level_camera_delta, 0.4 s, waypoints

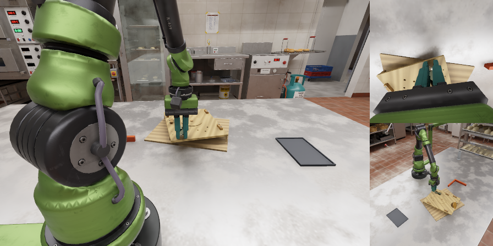R -14 264 482, 0 100 0, -100 0 -8, 13. Camera 314, -1 43 90, 100 1 0

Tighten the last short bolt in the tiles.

R500500500500500500499
